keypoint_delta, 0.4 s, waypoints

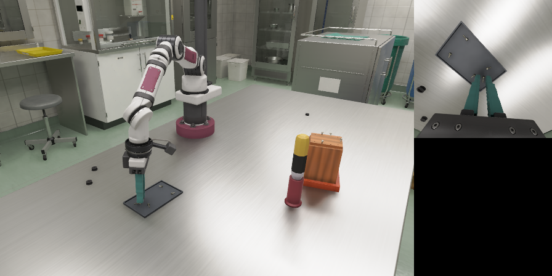R -187 499 675, -7 100 0, 2 1 -100, 13. Camera 530, 0 43 90, 100 0 0

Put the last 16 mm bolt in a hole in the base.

R501514500499500498499500498
